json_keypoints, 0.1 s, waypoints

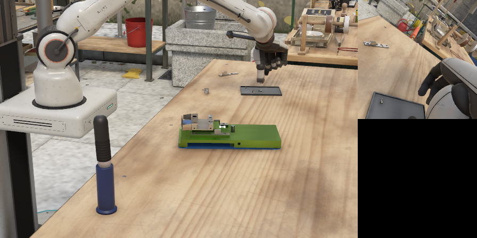R 637 499 806, 2 13 -99, 9 99 13, 29, tips 23 30 160, 23 99 157, 9 62 105, -14 57 94, -30 56 85. Base. Camera 948 -1615 1415, -27 90 -34, 96 29 0
{"arm": {"points": [633.8, 484.2, 925.4, 634.4, 475.3, 803.3, 639.0, 523.3, 809.5], "thumb": [22.9, 30.4, 159.9], "index": [23.4, 99.0, 156.7], "middle": [8.7, 61.6, 105.2], "ring": [-14.1, 56.8, 93.8], "little": [-30.4, 55.7, 84.5]}, "base": [0.0, 0.0, 0.000]}

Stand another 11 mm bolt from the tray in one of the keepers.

{"arm": {"points": [638.9, 483.6, 926.9, 639.6, 474.3, 805.7, 637.6, 513.4, 809.0], "thumb": [24.2, 37.1, 154.7], "index": [25.4, 87.9, 156.5], "middle": [8.7, 61.7, 105.0], "ring": [-14.2, 57.0, 93.6], "little": [-30.2, 55.7, 84.8]}, "base": [0.1, -0.3, 0.000]}
